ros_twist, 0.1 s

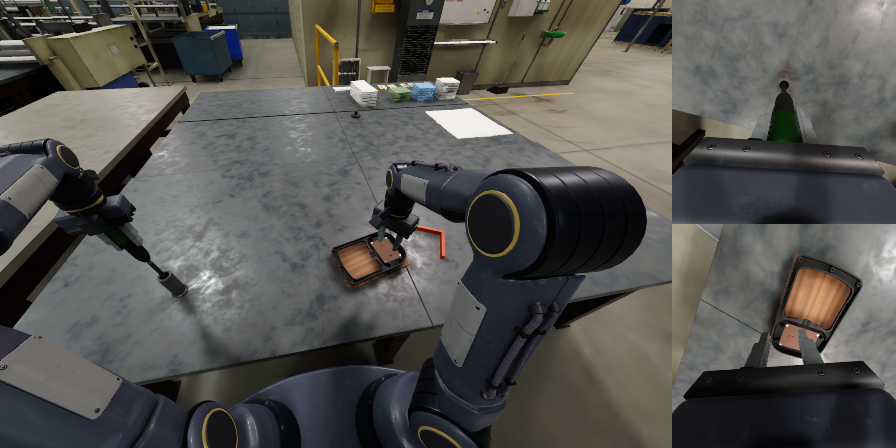R 441 -230 175, 0 0 -100, 77 64 1, 40. L 478 438 255, 0 -1 -100, 24 -97 1, 30. Base. Head -9 46. Camera 52 -12 685, 68 -11 -72, -16 -99 0

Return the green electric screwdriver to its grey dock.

right_twist: {linear: {x: 0.000, y: 0.000, z: 0.000}, angular: {x: 0.00, y: 0.00, z: 0.00}}
right_gripper: {position: 0.040}
left_twist: {linear: {x: 0.001, y: -0.001, z: -0.115}, angular: {x: 0.00, y: 0.00, z: 0.00}}
left_gripper: {position: 0.000}
cmd_vel: {linear: {x: 0.000, y: 0.000}, angular: {z: 0.00}}
head: {pan: 0.00, tilt: 0.00}
